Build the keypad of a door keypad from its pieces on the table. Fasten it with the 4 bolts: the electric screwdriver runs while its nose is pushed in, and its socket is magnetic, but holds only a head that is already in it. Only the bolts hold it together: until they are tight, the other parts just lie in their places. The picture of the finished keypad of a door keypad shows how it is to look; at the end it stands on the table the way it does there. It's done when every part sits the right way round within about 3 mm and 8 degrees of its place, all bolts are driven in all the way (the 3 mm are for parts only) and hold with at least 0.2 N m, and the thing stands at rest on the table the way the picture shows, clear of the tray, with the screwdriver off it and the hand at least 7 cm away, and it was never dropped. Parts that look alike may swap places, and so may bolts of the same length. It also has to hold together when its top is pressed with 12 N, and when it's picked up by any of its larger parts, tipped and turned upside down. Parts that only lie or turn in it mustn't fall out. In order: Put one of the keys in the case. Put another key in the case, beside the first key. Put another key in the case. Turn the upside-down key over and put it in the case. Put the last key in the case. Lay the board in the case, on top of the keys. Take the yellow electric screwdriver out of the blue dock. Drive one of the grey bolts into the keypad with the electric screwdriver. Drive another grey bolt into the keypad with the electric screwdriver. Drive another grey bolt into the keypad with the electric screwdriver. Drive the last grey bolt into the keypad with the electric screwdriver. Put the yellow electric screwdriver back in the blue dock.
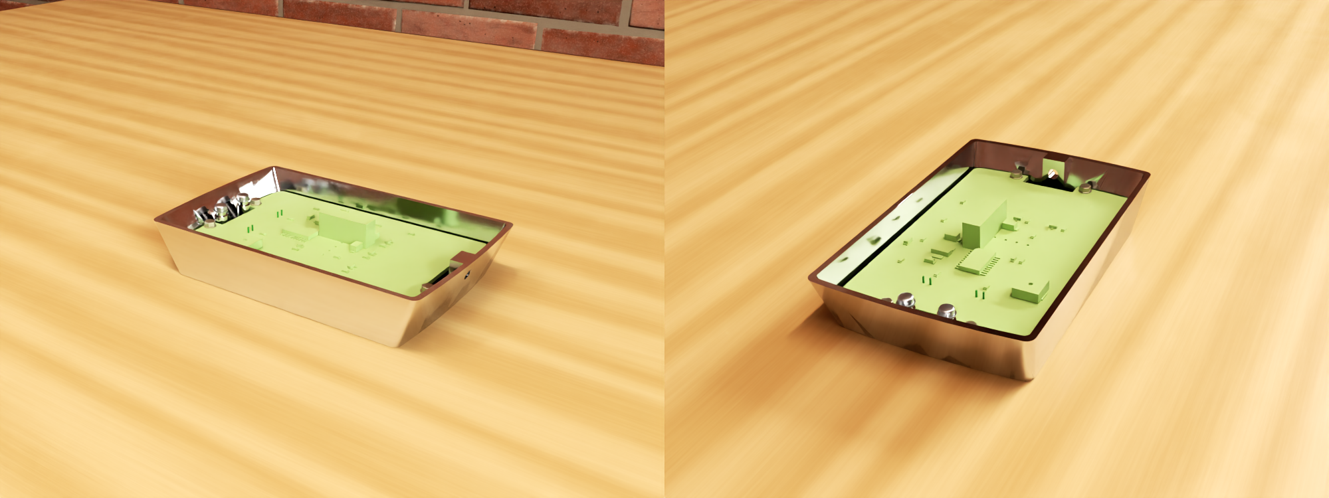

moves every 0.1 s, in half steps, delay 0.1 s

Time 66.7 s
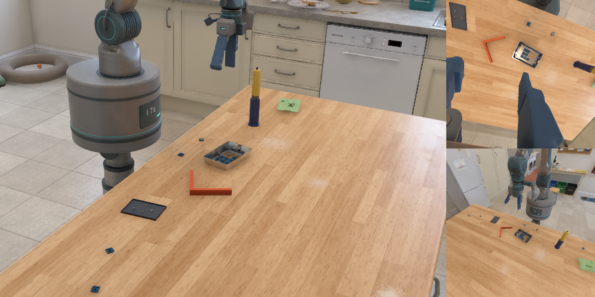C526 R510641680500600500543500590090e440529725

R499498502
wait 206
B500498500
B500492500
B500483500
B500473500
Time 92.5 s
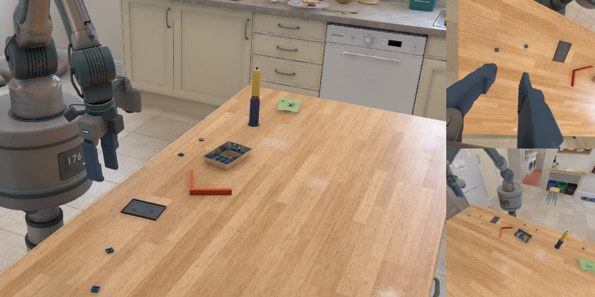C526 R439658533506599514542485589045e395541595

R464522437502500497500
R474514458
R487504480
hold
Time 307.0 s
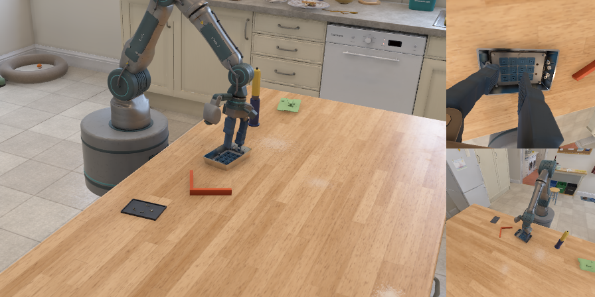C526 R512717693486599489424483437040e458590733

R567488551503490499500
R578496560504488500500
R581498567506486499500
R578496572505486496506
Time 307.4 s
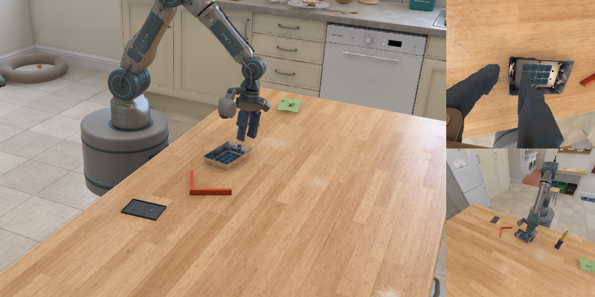C526 R526714702487599490428484432040e464592736

R573498576505486496500
R572498580505486496500
R571500582504486498500
R568500584504486498500
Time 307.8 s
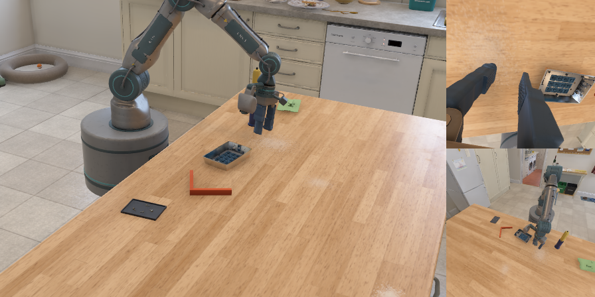C526 R541714718490599491436487425045e472596742

R565500588505486496500
R563498589505486496500
R561496587505486496500
R555498589507486497500
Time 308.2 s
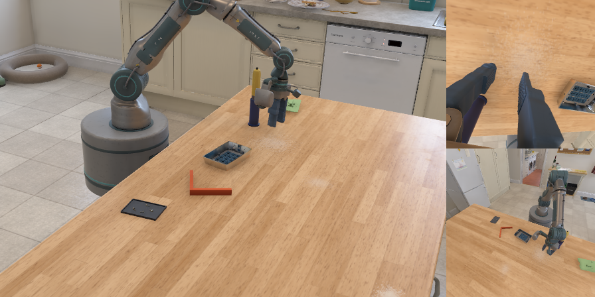C526 R555714736492599493443489418046e480601749

R549500592507486497500
R544498591505486496500
R542498592505486496500
R541496594505486496500
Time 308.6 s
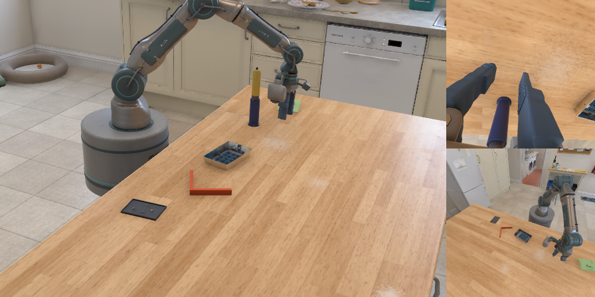C526 R566715755494600495452493413046e486606756

R540496595505486496500
R537494599502486497500
R532496600502486497500
R525498603505486496500
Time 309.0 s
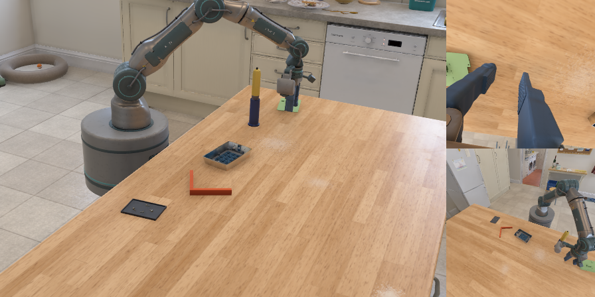C526 R575714775496600496461495408046e491611765

R521498603505486496500
R517498605505486496500
R512500606504488498500
R508502597504490498500
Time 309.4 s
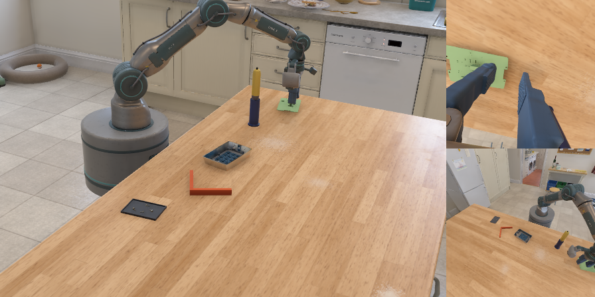C526 R580714797498600498471498404046e494617775

R505508576502490497500
R501514548
R499514521
R500510504503500499500
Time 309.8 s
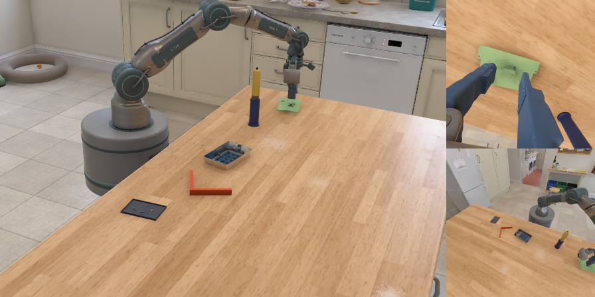C526 R581717813500600499477499403046e496622783

hold
hold
hold
hold
hold
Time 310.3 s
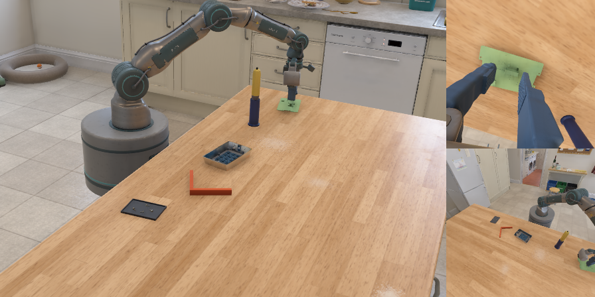C526 R581718814500600500477500403046e496623783

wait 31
R497498501500500500495
R497504501
R498510503501500498488
R498518503
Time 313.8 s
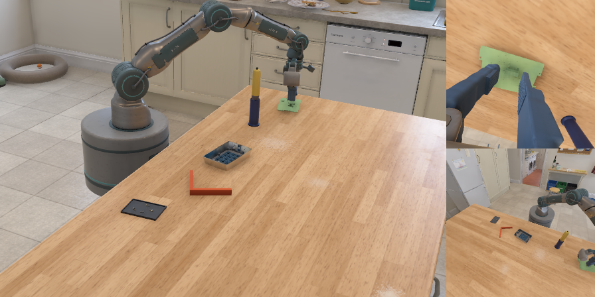C526 R581719814500600500477500403033e496623783

R497524505
R498528503
R498524503
R496514502
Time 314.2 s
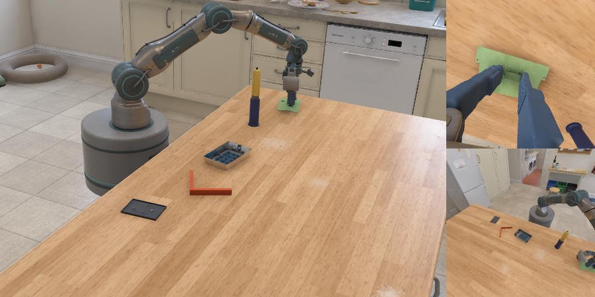C526 R581725815500600500477501403033e497625784

R496506502
R497500501501498498500
hold
hold
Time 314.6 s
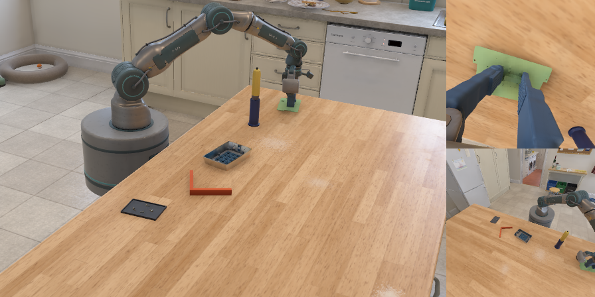C526 R581727816501600501478501403033e498626785

R498496499500500500494
hold
hold
hold
R497498498500500500492
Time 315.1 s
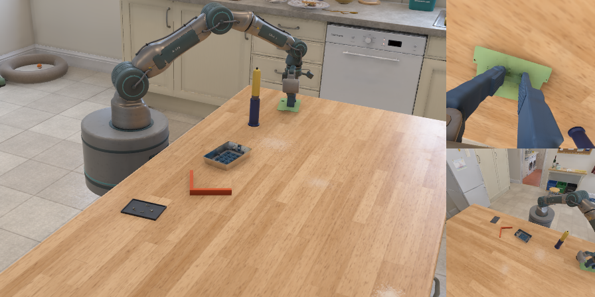C526 R581727816501600501478501403029e498626785

hold
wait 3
R498498499
hold
hold
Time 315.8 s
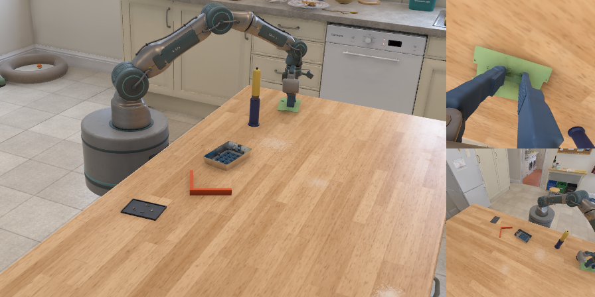C526 R581727816500600501478501403028e498626785

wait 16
R498498499501500498504
hold
hold
hold
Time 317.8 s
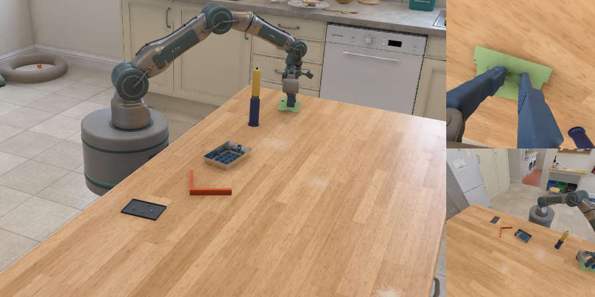C526 R581727816501600501478501403028e498626784

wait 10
R498494499
R497490498
R498482499
R498474499
R501462494500504500500
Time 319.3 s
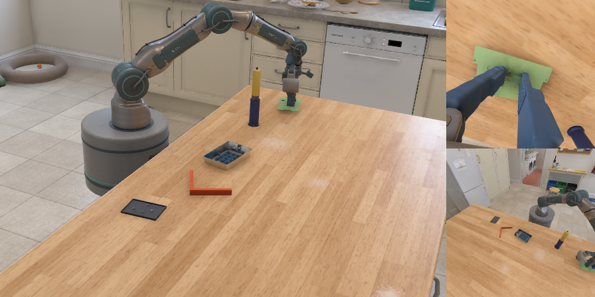C526 R581725815501600501478501403028e497625784

R506452487500506500500
R516456467500514500500
R525470445500524500500
R533486424500534500500
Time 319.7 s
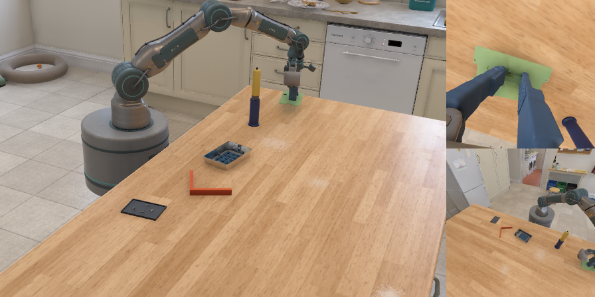C526 R583717813501600501473501404028e497623782

R539494411500542500500
R536496405500546500500
R530498403500548500500
R521496402500550500500
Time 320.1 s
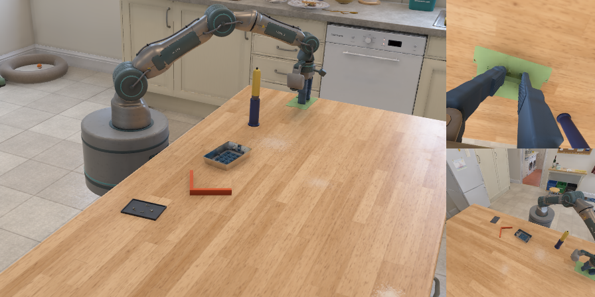C526 R591716795501600501447501415028e501626774

R519494401500552500500
R515494401500556500500
R510496400500558500500
R505496402500560500500
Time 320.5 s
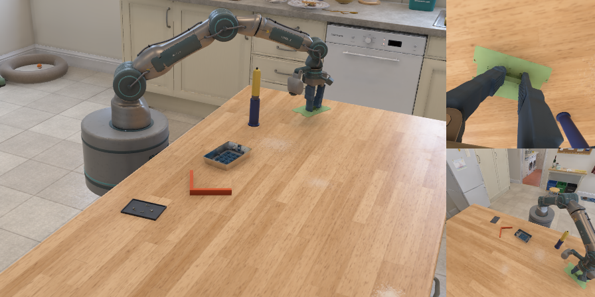C526 R596716775501600501419501441028e504627764

R499498403500560500500
R491500405500564500500
R487498404500566500500
R479494405500568500500
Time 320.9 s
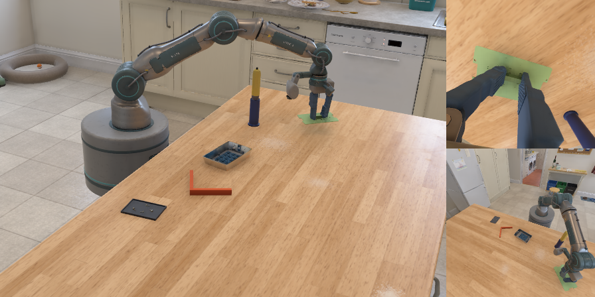C526 R597716755501600501402501482028e504627755

R471494407500570500500
R460496409499570502500
R453496412501572503500
R446496417502572501500
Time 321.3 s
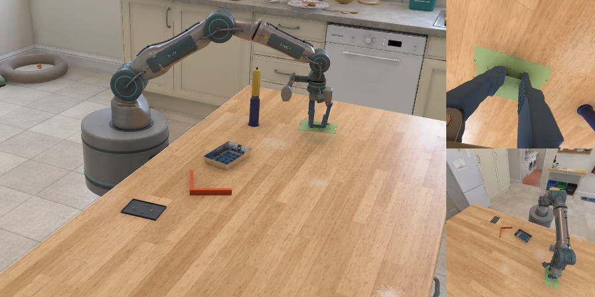C526 R592716736501600501405501532028e500623745

R441496425500572500500
R434496433500570500500
R431496436501568503500
R427496440502566501500
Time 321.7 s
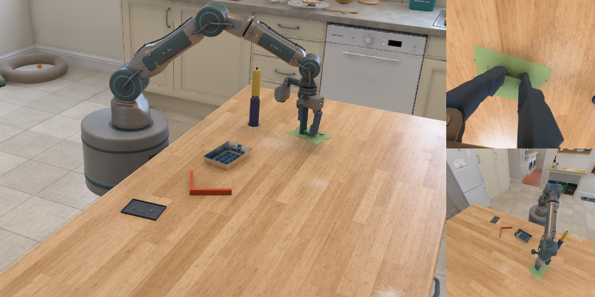C526 R580716720501600501434500575028e493615738

R422494447502564501500
R416494453499562502500
R413498455499560502500
R410500458501556503500
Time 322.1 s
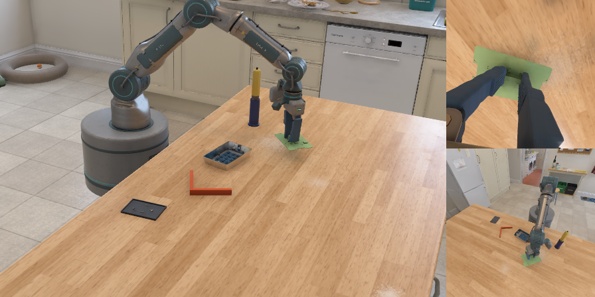C526 R565715708501600501475499597028e484607733

R408498462502554501500
R409496465502552501500
R407496468500552500500
R406498472501548503500
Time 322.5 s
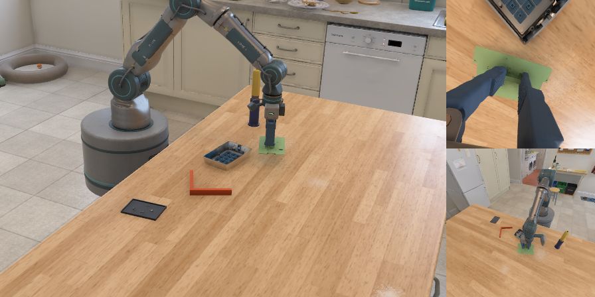C526 R547716700502600502515498599028e473599730

R404496476501546503500
R408498481501540503500
R414498487499536502500
R435502490499526502500
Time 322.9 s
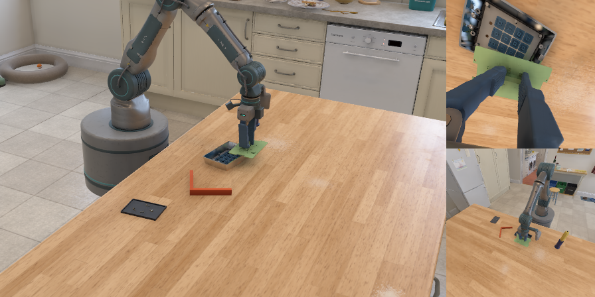C526 R527716694502600502547497588028e461592730

R458504495499516502500
R482504498
R493500500500502500500
hold
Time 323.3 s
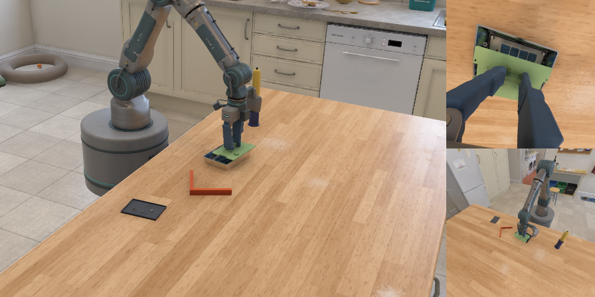C526 R518717692501600501558498581028e456590730

hold
hold
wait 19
R495498504
R489500507503500499500
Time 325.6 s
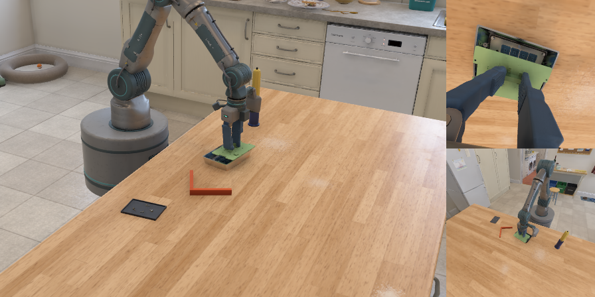C526 R518717692501600502558498581028e456590730

R480502513504500498500
R473508516505500496500
R475512517505500496500
R484516511
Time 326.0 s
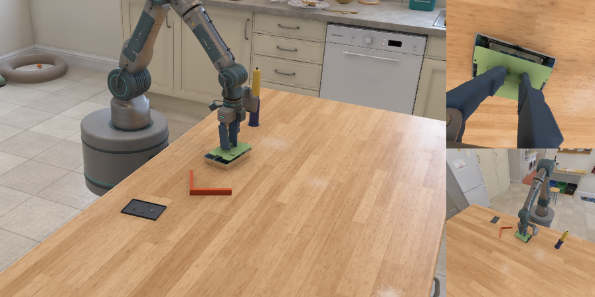C526 R514718694503600504558495581028e454589731

R494518506502500501500
R498518503
R499512502
R497508501
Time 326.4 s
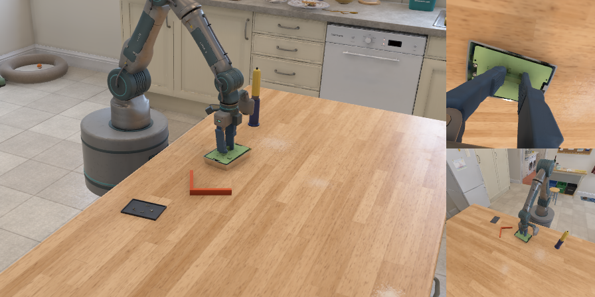C526 R512722696503600506558494581028e455590729

R497504501
hold
hold
hold
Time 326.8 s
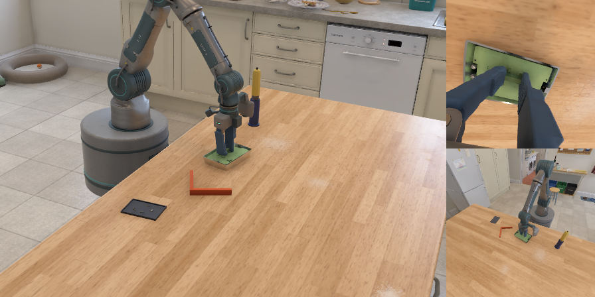C526 R512724696503600506558494581028e456590729

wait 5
R499498502
R498500503
R497500501
R498500499
hold
R502500501
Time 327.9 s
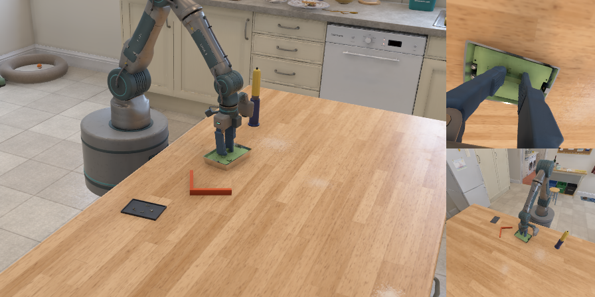C526 R512724696503600506558494581028e456590729

R501500503
hold
R498500503
R496500500
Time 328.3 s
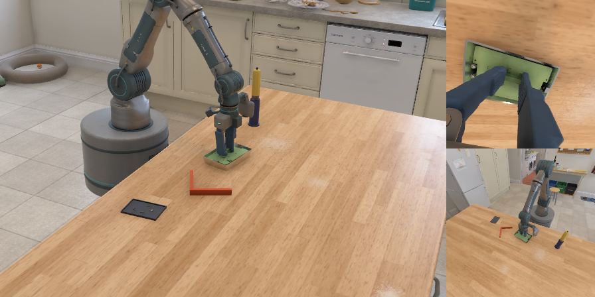C526 R512724696503600505558494581028e456590729

R497498498
R499498497
R503498499500500500500
R503500502
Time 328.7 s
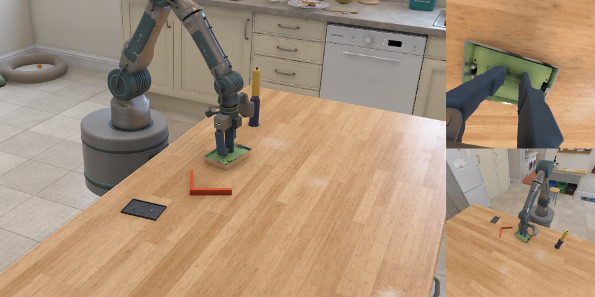C526 R512724696503600506558493581028e456591728

R500500500499500502500
R495502497497500505500
R500502500
R504502505
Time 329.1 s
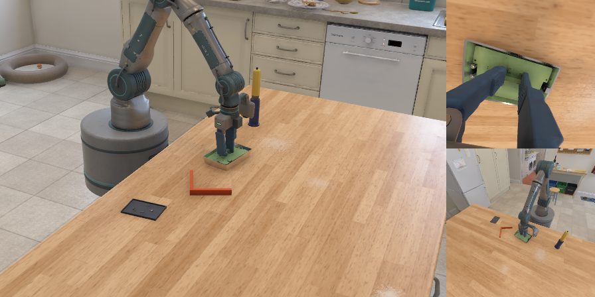C526 R512724696501600505558495581028e457591728

R500502504
R493502500
R497502501
R506502499
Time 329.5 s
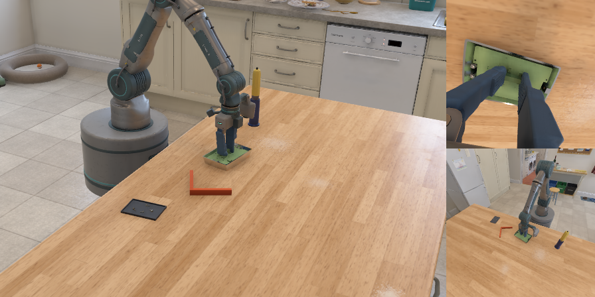C526 R512724696501600505558496581028e457591729

R502502501
R497502505
R497500501
R500498496
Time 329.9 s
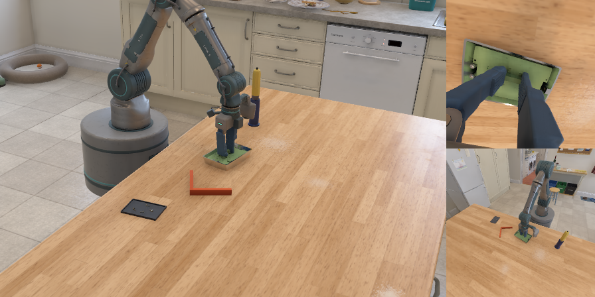C526 R513725696500600504558496581028e458591729

R502498501
R500498507
R500500504498498499500
R498500499497498501500
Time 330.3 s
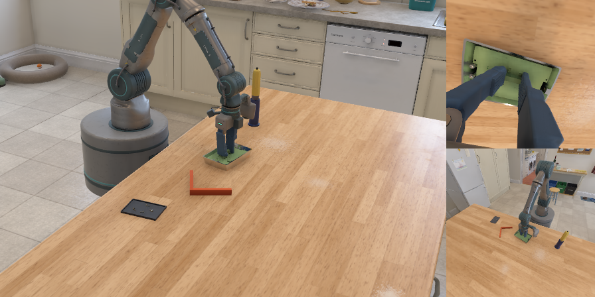C526 R513725696500600504558497581028e458591729

R498500499497500501500
R501500503498500499500
hold
R500500500
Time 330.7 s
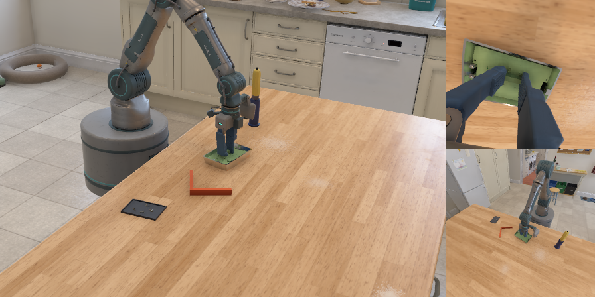C526 R513725696500600503558498581028e458591729

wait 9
R500498500498500499515
R501498503498500499505
hold
hold
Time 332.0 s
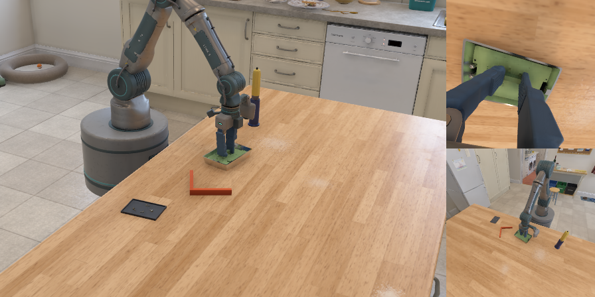C526 R513725696501600502558498581044e458591729

R497498501500500500503
R499496502
R501494503500500500511
R501488506
